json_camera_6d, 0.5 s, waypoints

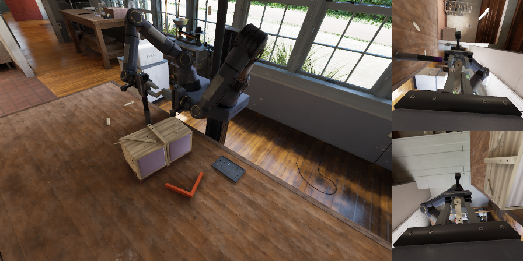R -194 -189 847, 76 46 -46, -5 75 66, 34. L -152 -183 844, -76 -45 46, 5 -76 -65, 15. Base. Camera 725, 5 -76 -65
{"right": {"position": [-0.194, -0.189, 0.847], "rotation": [-0.647, 0.478, -0.593, -0.052, 0.749, 0.661], "gripper": 0.034}, "left": {"position": [-0.152, -0.183, 0.844], "rotation": [-0.644, 0.475, -0.600, 0.050, -0.756, -0.652], "gripper": 0.015}, "base": [0.000, 0.000, 0.000]}

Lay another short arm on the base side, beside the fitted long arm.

{"right": {"position": [-0.235, -0.284, 0.831], "rotation": [-0.644, 0.478, -0.597, -0.266, 0.592, 0.761], "gripper": 0.037}, "left": {"position": [-0.161, -0.166, 0.837], "rotation": [-0.646, 0.416, -0.640, 0.010, -0.834, -0.552], "gripper": 0.000}, "base": [0.000, 0.000, 0.000]}
